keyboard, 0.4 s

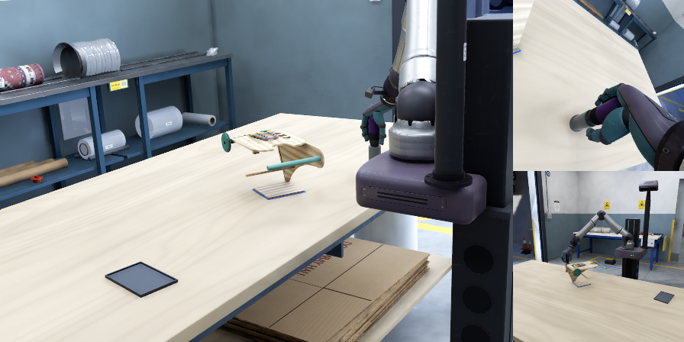R 340 508 2001, 0 100 0, -50 0 87, 48, tips 15 14 125, 21 77 126, 4 77 126, -13 79 122, -27 80 109. Base. Camera 622, -2 28 96, 100 6 0

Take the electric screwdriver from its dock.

> x14 thumb 0 5 0 index 0 -6 0 middle 0 -6 0 ring 0 -7 0 little 0 -7 0
